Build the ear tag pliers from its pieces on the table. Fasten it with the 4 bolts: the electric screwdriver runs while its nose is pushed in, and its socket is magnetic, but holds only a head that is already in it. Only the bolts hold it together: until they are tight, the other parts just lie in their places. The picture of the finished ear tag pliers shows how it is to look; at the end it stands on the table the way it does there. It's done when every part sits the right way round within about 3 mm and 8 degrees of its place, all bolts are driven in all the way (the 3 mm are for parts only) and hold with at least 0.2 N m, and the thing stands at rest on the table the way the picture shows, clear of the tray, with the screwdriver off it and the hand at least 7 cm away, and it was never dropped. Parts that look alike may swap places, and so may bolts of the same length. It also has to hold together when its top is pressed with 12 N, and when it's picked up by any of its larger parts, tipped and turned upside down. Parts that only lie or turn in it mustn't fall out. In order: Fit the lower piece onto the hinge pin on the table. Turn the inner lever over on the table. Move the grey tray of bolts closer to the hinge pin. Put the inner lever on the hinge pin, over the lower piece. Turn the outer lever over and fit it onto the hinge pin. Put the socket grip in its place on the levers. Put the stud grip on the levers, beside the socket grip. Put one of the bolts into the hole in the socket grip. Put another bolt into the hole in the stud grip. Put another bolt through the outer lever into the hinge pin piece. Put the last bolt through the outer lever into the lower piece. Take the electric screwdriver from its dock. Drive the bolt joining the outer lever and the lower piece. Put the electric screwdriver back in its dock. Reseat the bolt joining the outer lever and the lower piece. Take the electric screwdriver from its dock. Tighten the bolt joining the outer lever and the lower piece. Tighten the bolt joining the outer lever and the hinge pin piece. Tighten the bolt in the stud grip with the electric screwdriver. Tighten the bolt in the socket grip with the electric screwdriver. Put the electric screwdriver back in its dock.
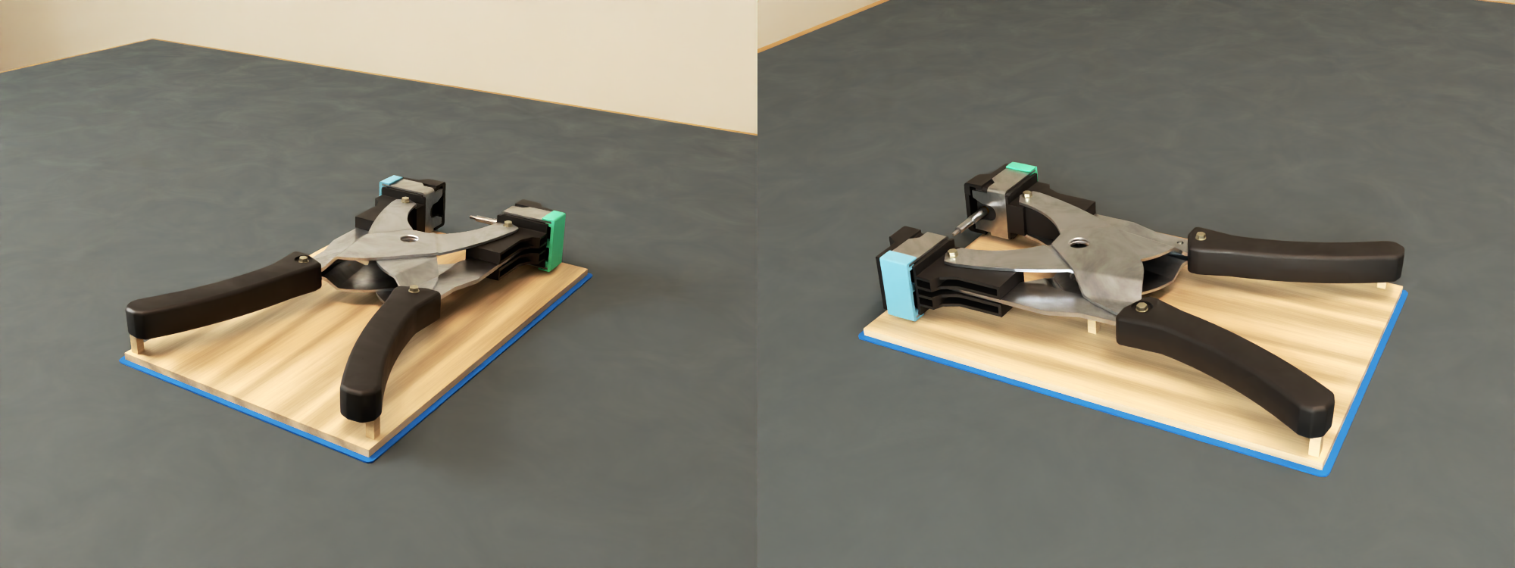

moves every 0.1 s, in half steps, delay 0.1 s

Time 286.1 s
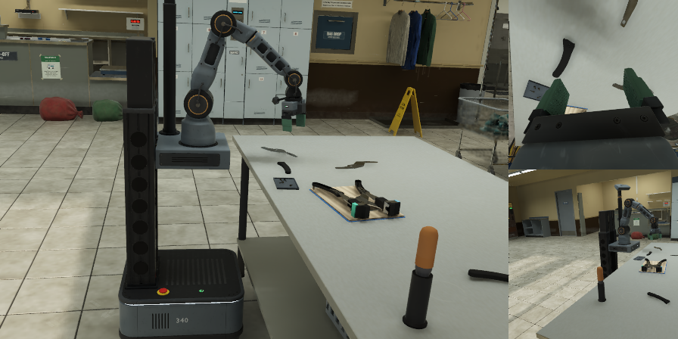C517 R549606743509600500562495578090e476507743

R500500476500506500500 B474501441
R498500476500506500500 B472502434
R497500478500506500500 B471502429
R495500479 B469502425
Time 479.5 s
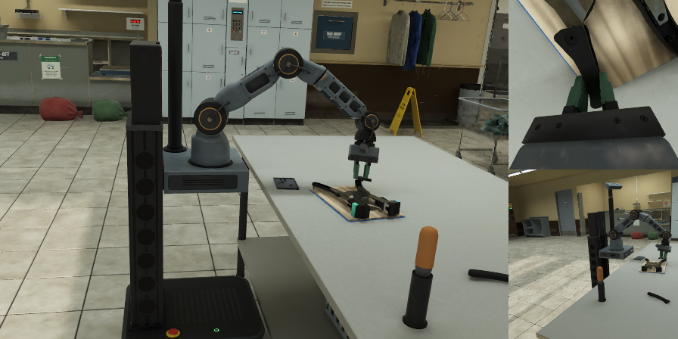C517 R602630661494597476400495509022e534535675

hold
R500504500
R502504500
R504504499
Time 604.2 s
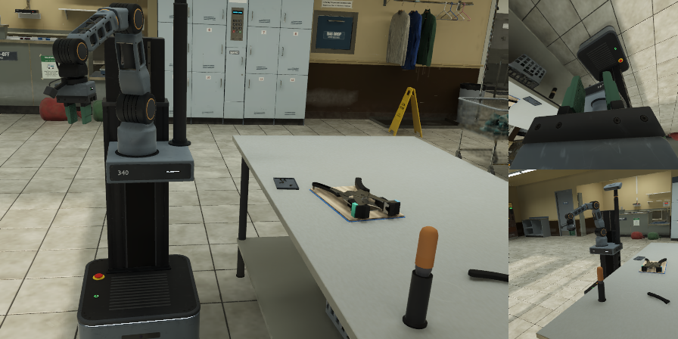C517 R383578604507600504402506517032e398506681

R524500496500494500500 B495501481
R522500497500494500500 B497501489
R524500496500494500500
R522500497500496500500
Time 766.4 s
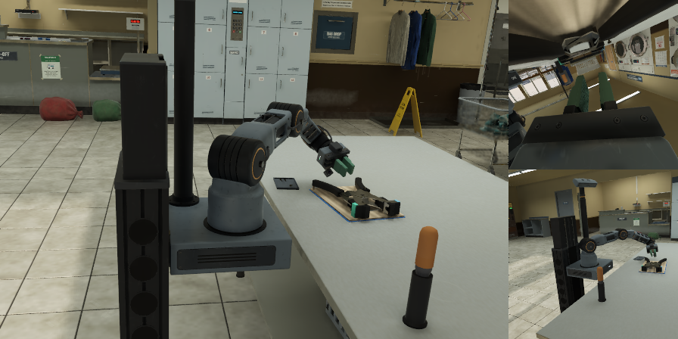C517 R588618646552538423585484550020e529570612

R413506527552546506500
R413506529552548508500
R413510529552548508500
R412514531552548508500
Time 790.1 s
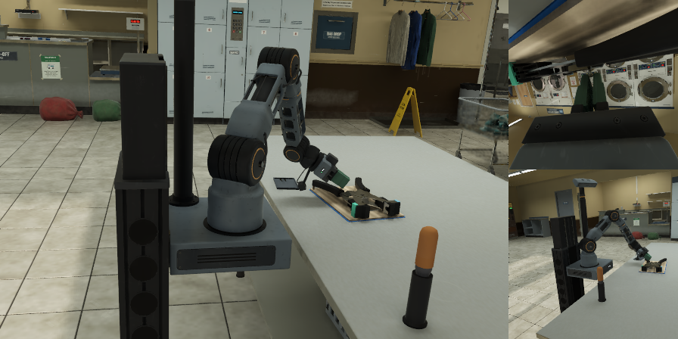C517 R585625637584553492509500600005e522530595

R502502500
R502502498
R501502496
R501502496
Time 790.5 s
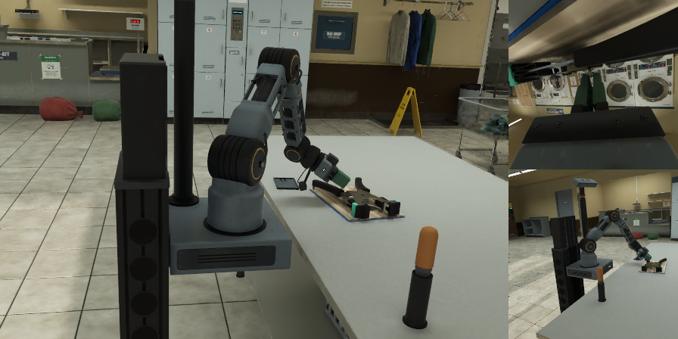C517 R585626637584553492509500600005e522531595

R502500500
R504500501497500496500
R500498500497500482500
R496498499497500468500
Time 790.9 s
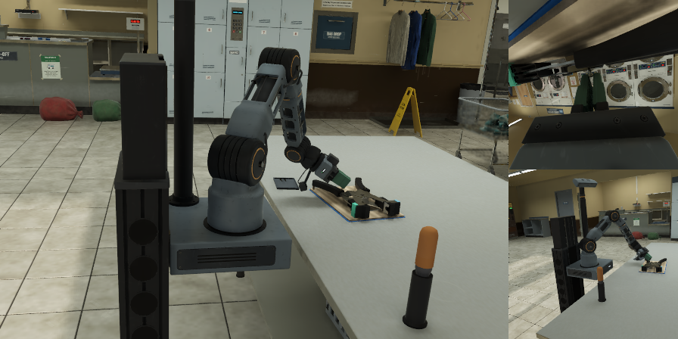C517 R586626637585553492509500600005e522531595

R494498499496500462500
R494498499494500462500
R494498499495500464500
R492498499497500464500
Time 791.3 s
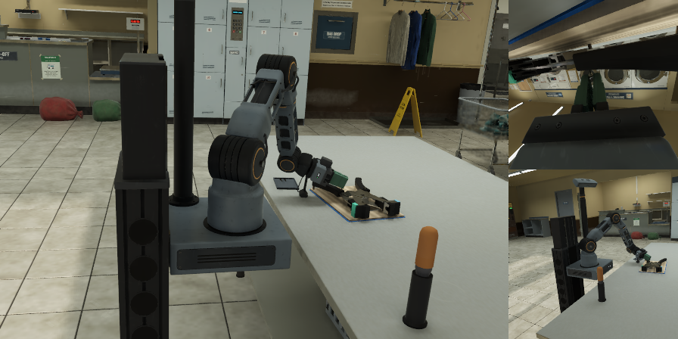C517 R584625637594534492509500600005e521536600

R492498501497500466500
R492500501496500470500
R496502501497500480500
R498504500499500490500
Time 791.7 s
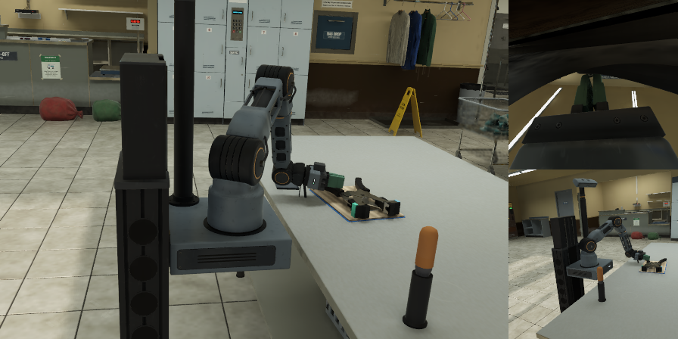C517 R582625637599509491509500600005e520544606

R500504500
R500504500
hold
hold
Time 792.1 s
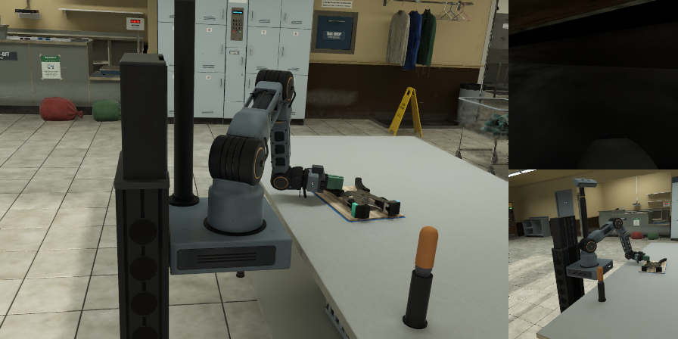C517 R582626637599504491509500600005e521547607

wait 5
R500500500500500500515
R500500500500500500508
hold
hold
hold
hold
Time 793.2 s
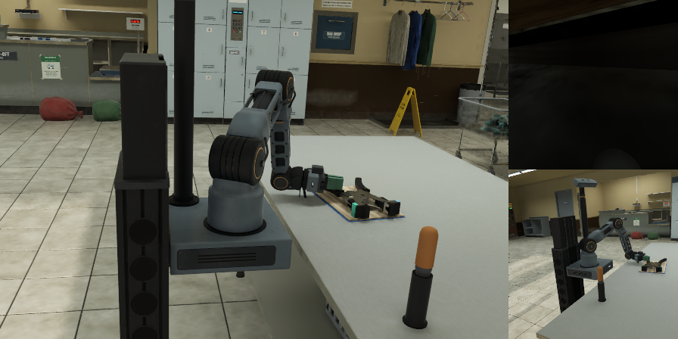C517 R582626637599504491509500600013e521547607

hold
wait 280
R500494500
R500486500502500500507
R496478501508504501500
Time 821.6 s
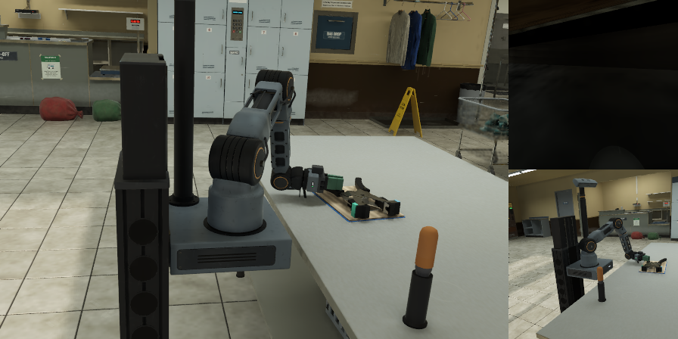C517 R582626637599504491509500600013e520546607

R491476505517508504500
R486478512527516506500
R482480517540522508500
R479486519550528509500
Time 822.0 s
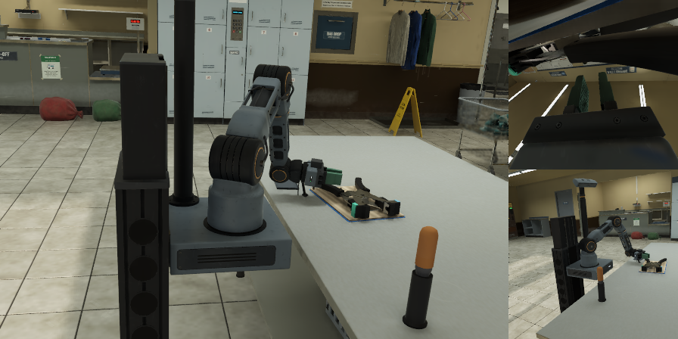C517 R581621638599507487513492599020e518543606

R475490522558532508500
R473494524558534508500
R474494528558536508500
R474494526557538506500
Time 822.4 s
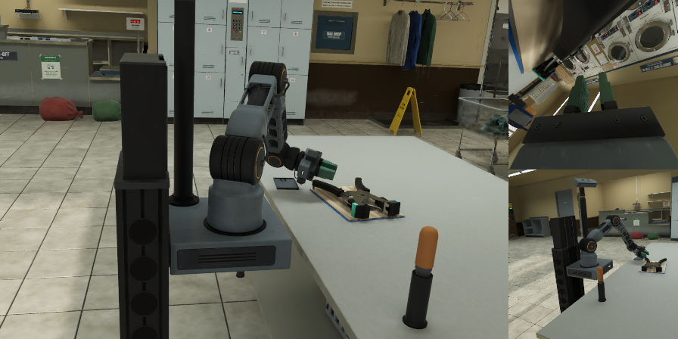C517 R575619643593523471537455581020e515541606

R472496526557538506500
R471498524555538504500
R472500526555540502500
R474504526555544502500
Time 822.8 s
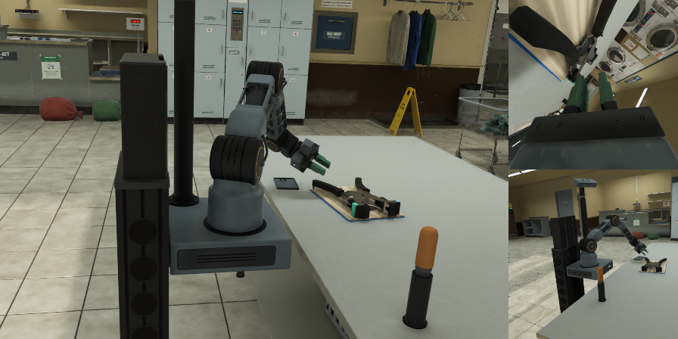C517 R570618647583539461555432549020e513541606

R476506528553544502500
R476508528553546500500
R474508528551546501500
R474508526549548501500
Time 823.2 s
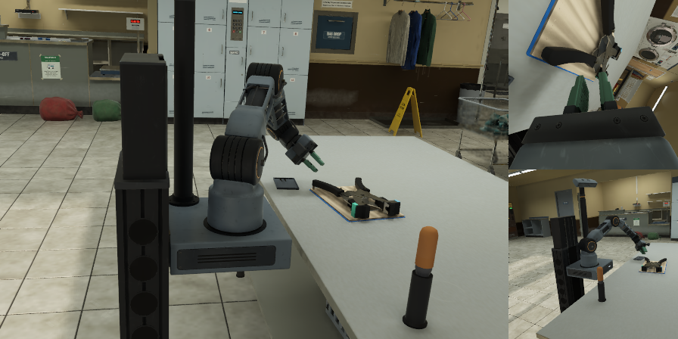C517 R564619654567559456564423494020e514543607

R474508526547548501500
R472512528547550501500
R470512529545552503500
R470512529543554504500
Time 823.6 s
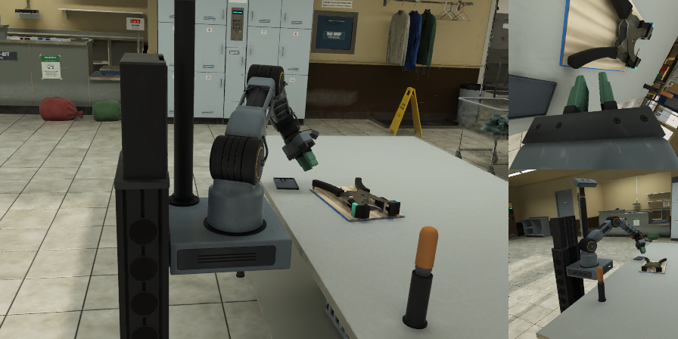C517 R558621659552575458554434448020e514544608

R472510530543554504500
R472510530541554504500
R474510530539556504500
R474512530537558507500
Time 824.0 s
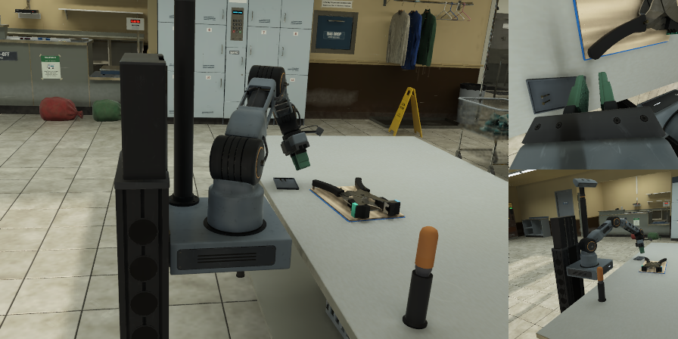C517 R552623666534588467527457414020e515544607

R472512530537558507500
R472508528536558509500
R472508528534558511500
R474508530532560511500
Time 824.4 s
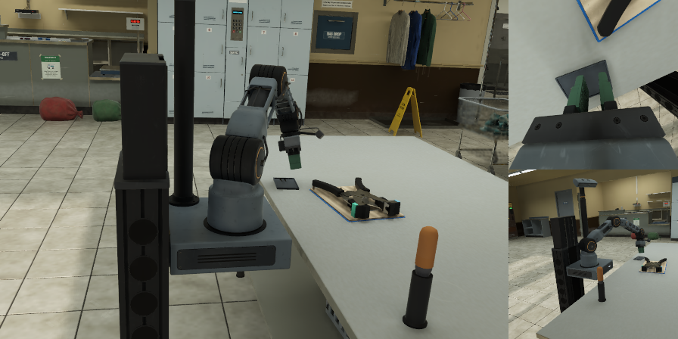C517 R546626672518596481489483402020e516543607

R474508532530560514500
R474508532529560516500
R474508532527560516500
R474506532527560518500
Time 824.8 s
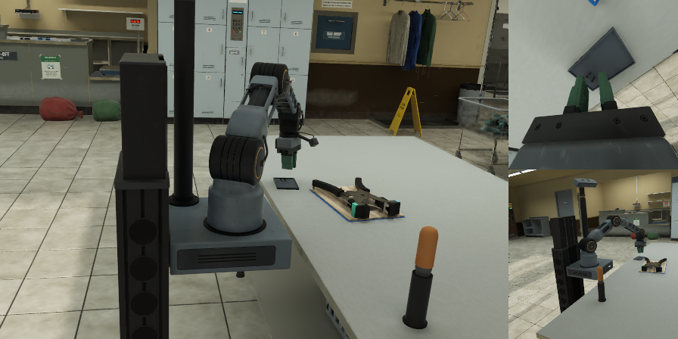C517 R541627678506600496454499411020e517542606

R472506532525560520500
R476508528523554521500
R481510525519548519500
R487512518514536514500
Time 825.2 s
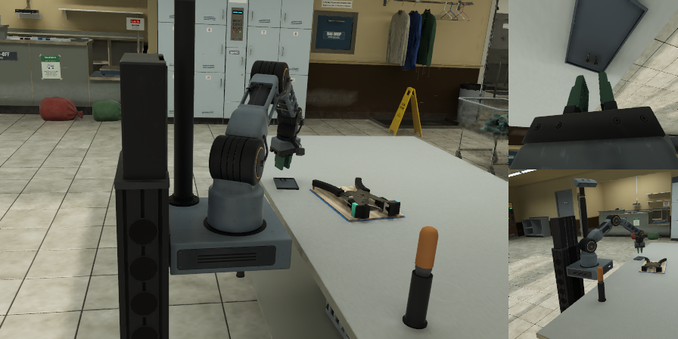C517 R535629685493598517418504443020e517540605

R492514511509522509500
R495512505505512505500
hold
hold
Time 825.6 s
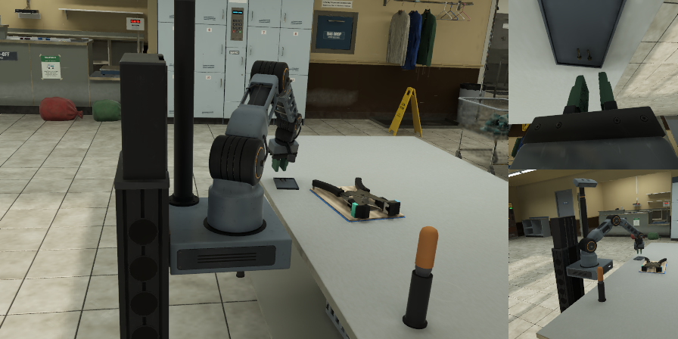C517 R532632688490596526408501461020e517541605

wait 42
R500500500500500500489
R500502500
R500508500
R500512500
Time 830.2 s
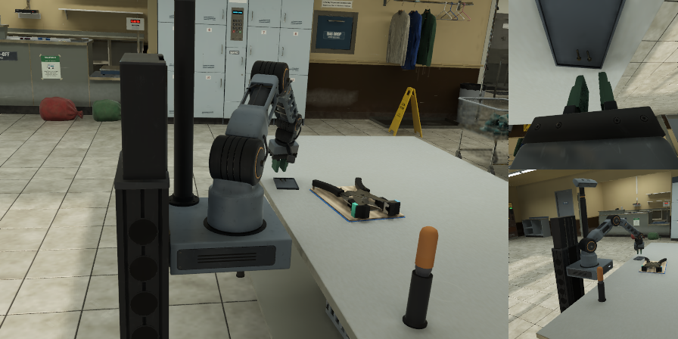C517 R532632688489596526408501461020e517541605

R500512500
R500510502
R500510502
R500512500
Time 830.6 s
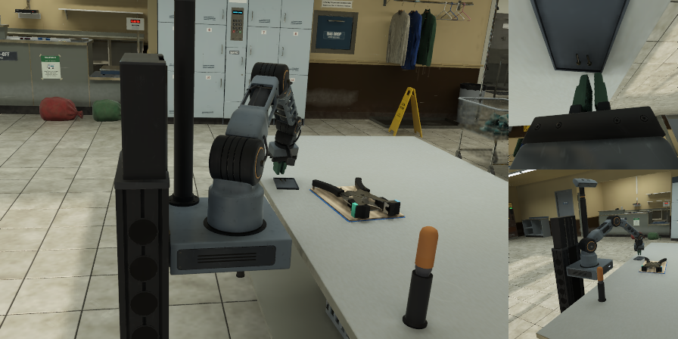C517 R532634688489596526408500461008e517542606

R500510500
R500512500
R500512502
R500512502
